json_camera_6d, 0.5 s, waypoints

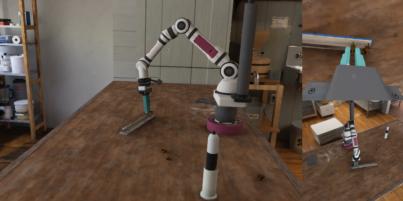R -19 55 1475, 9 98 19, 43 -21 88, 11. Camera 470, 2 -97 -25
{"arm": {"position": [-0.019, 0.055, 1.475], "rotation": [-0.899, 0.001, 0.439, 0.428, -0.213, 0.878], "gripper": 0.011}}

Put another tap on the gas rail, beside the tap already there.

{"arm": {"position": [-0.018, 0.056, 1.474], "rotation": [-0.902, -0.033, 0.431, 0.427, -0.216, 0.878], "gripper": 0.000}}
